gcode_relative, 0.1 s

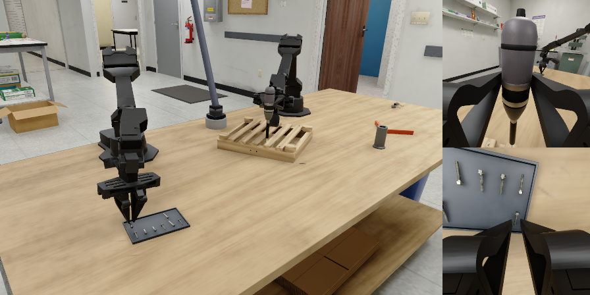R 489 -671 26, 0 -11 -99, 2 -99 11, 12. L 403 -83 202, 54 -84 4, -84 -54 0, 35. Camera 1199 -961 512, -71 59 -37, 64 77 0

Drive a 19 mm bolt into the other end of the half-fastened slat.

T1 G91 G1 X0.2 Y0.1 Z-2.4 A0.1 B0.1 C0.0 S11.5
T2 G91 G1 X0.0 Y0.0 Z-0.6 A0.0 B0.0 C0.0 S25.0
